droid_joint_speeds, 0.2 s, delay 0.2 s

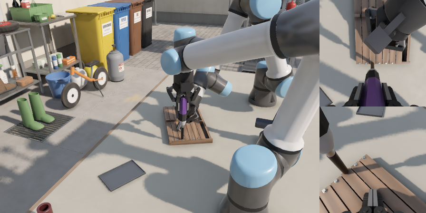R joints 33 25 133 192 68 -30, 382 60 812, 22 59 -77, 94 -34 0, 0. L joints 25 -10 122 113 89 141, 354 129 955, 0 -3 -100, -90 -44 1, 28. Camera 72 1046 1454, 34 -82 -47, -93 -38 -2

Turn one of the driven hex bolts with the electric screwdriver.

[0.00, 0.00, 0.00, 0.00, 0.00, 0.00, 1.00, 0.00, 0.00, 0.00, 0.00, 0.00, 0.00, 0.79]
